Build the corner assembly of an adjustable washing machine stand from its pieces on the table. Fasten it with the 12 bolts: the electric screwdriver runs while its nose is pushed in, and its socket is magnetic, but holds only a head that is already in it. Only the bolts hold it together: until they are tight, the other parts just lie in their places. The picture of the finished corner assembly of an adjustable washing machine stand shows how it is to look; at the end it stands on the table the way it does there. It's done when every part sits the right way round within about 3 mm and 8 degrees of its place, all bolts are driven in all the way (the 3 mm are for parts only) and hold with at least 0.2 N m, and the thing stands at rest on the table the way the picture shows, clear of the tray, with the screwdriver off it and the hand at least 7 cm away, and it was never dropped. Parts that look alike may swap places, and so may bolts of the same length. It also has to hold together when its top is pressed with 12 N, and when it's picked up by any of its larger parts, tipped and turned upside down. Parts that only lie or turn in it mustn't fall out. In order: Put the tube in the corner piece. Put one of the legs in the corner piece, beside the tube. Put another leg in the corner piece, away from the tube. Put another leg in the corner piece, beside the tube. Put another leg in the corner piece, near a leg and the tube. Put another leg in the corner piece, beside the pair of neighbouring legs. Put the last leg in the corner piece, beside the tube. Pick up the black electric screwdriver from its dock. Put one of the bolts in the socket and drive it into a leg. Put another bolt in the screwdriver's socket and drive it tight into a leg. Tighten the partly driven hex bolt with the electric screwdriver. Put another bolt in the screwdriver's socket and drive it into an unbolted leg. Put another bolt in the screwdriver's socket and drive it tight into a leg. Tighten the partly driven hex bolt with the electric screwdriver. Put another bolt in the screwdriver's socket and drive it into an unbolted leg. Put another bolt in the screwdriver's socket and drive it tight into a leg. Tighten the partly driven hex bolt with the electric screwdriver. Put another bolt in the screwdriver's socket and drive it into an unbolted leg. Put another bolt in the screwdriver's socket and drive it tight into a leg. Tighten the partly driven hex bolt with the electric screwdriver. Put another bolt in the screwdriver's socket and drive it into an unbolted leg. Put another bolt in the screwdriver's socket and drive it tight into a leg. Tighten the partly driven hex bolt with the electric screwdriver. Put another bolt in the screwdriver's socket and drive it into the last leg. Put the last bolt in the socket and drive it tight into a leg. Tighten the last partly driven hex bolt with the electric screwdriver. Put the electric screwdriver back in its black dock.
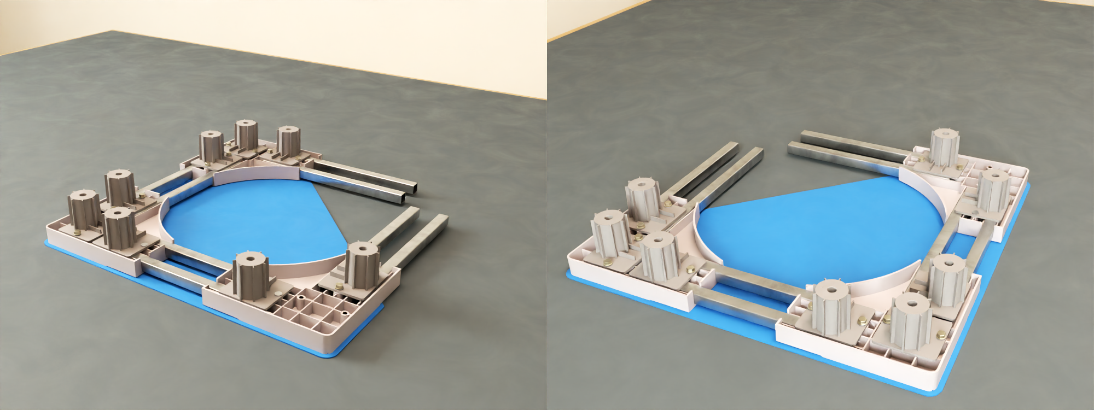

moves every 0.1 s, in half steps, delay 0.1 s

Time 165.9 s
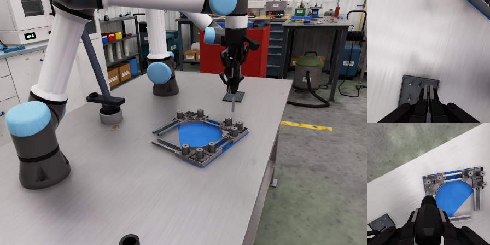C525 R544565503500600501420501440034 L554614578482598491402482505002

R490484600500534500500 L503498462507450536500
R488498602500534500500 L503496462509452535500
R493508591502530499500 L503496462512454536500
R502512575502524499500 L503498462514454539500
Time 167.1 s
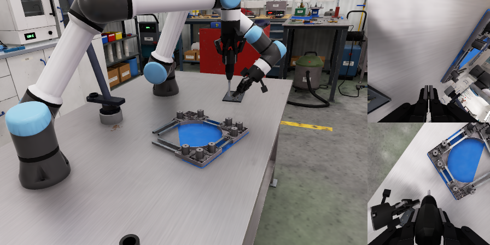C525 R546566536501600501404501473034 L556612553426563478481449416002

L504496463533472543500
L506496462536474543500
L505496461536476543500
L503498462536480543500
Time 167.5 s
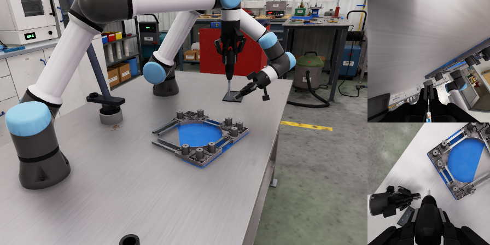C525 R546566536501600501404501473034 L557611546415547476510469406002

L498498468532484537500
L486500476523490528500
L476500482513494516500
R500498500 L471500488506496506500
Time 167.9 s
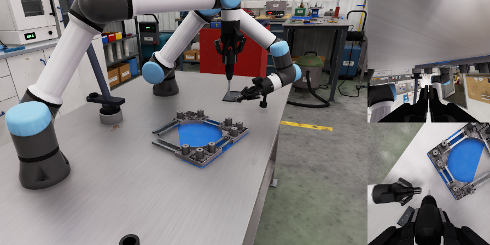C525 R545566536501600501404501473034 L556611539408529474526496403002

L477500494
L490500499500500500500
hold
L500500500
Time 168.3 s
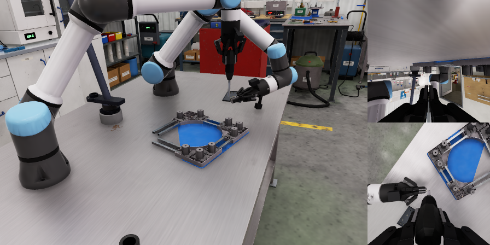C525 R546566536501600501404501473034 L551611537408527473528499404002

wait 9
R503500501
R511504505
R516508506
R511508505
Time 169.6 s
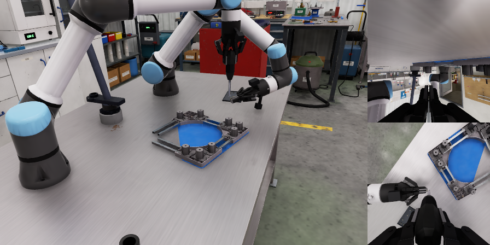C525 R547567536501600501404501473034 L552611537407527473527499404002

R506506501500492500500
R500502500502466499500 L500498500
R500500500500440500500
R502498499500430500500
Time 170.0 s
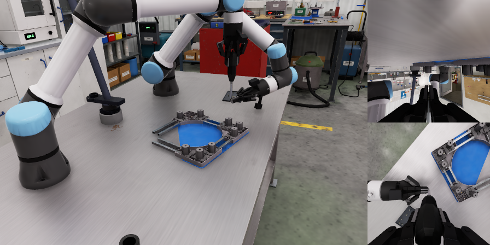C525 R548569537501600502410502456034 L551611537407527473527499404002

R502500499500428500500
R501498502500430500500
R501500504499428498500
R498500501500426500500
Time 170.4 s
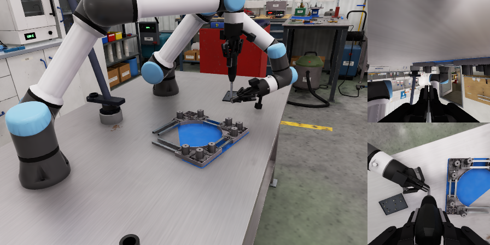C525 R548569537500600501446501416034 L551611537407527473527499404002

R498500497500428500500 L500500500
R501500494500430500500
R503498498501436502500
R502498503500452500500
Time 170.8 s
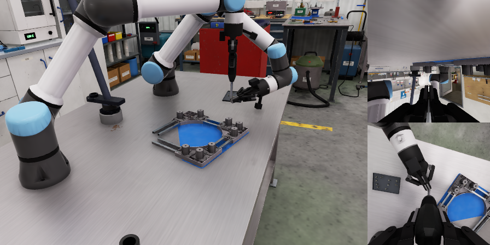C525 R548569536499600502497501400034 L552611537407527473528499404002

R497498507499482498500
R495496503500528500500
R496498498501566502500
R502498496503580501500
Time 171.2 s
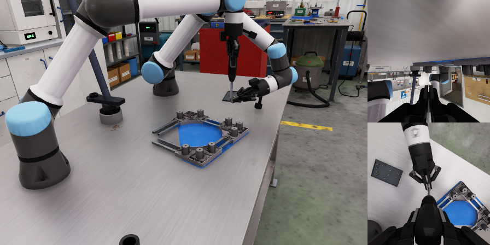C525 R548569537499600500502500400034 L551611537407527474527499404002

R503500498501580502500
R502498503500580500500
R499500506499578498500
R498500504500578500500
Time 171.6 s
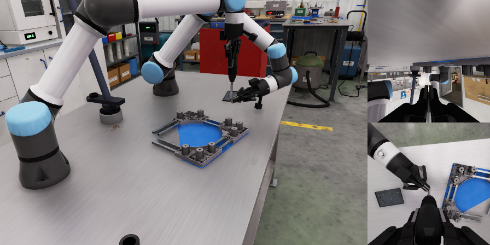C525 R548569537499600502444501417034 L552611537407527473527499404002

R500500500501576502500
R502498499500574500500
R502498499500564500500
R500500500502536499500
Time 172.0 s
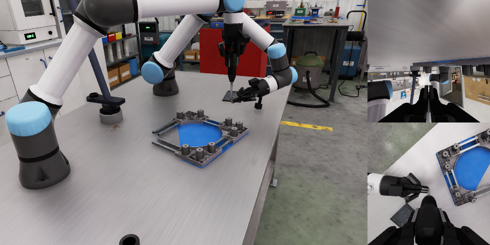C525 R548569537501600501408501462034 L551611537407527473527499404002

hold
R500498500500500500500
hold
hold
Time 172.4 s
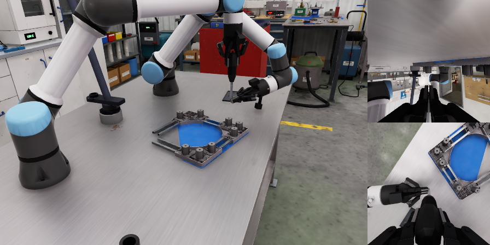C525 R548569537501600501403501477034 L552611537407527473527499404002

hold
R500500500
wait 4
L500500500500500500514
L500500500500500500509
R500498500
